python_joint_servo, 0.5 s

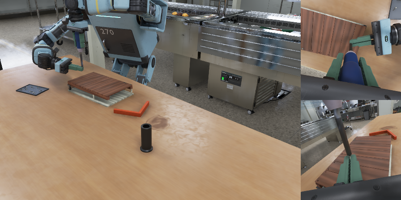R joints 80 32 -67 87 139 -56 94, 477 5 118, -25 96 -16, 97 25 -1, 2. L joints 137 15 -95 94 -72 89 66, 475 14 250, 0 0 -100, -21 -98 -1, 34. Torso joints 383. Base. Camera 1590 935 619, -81 -38 -44, -42 91 0
right.servo_j([1.397, 0.564, -1.171, 1.515, 2.419, -0.983, 1.638])
right.gripper.move(0.002)
left.servo_j([2.396, 0.256, -1.657, 1.633, -1.263, 1.548, 1.145])
left.gripper.move(0.034)
torso.move(0.383)
base.move(0.000, 0.000, 0.000)

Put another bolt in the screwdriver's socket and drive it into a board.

right.servo_j([1.397, 0.564, -1.169, 1.517, 2.422, -0.983, 1.637])
right.gripper.move(0.003)
left.servo_j([2.401, 0.258, -1.652, 1.635, -1.258, 1.552, 1.146])
left.gripper.move(0.020)
